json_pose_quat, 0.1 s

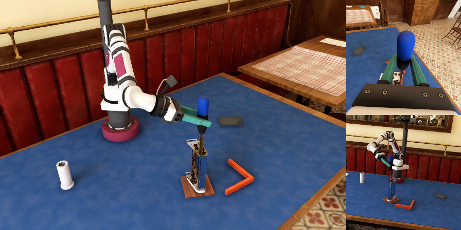R 379 -359 315, 86 28 -43, 32 -95 0, 34. Camera 354 -1134 804, -8 85 -52, 100 9 0
{"arm": {"position": [0.379, -0.359, 0.315], "rotation": [0.086, -0.836, -0.135, -0.525], "gripper": 0.034}}

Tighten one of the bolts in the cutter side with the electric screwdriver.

{"arm": {"position": [0.378, -0.358, 0.317], "rotation": [0.085, -0.837, -0.135, -0.524], "gripper": 0.000}}
